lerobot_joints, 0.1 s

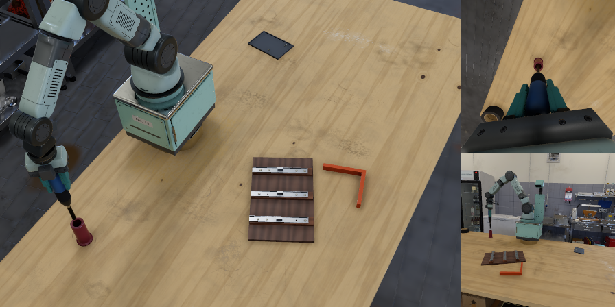R joints 88 26 -2 108 1 46 -40, 2 -482 271, 0 0 -100, 77 64 0, 35. Camera 917 -1001 1465, -37 53 -77, 86 51 -6
{"j1.pos": 88.1, "j2.pos": 25.8, "j3.pos": -1.9, "j4.pos": 108.4, "j5.pos": 0.8, "j6.pos": 45.9, "j7.pos": -40.5, "grip.pos": 38}

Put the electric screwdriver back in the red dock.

{"j1.pos": 88.1, "j2.pos": 25.8, "j3.pos": -2.0, "j4.pos": 108.4, "j5.pos": 0.8, "j6.pos": 45.8, "j7.pos": -40.5, "grip.pos": 0}
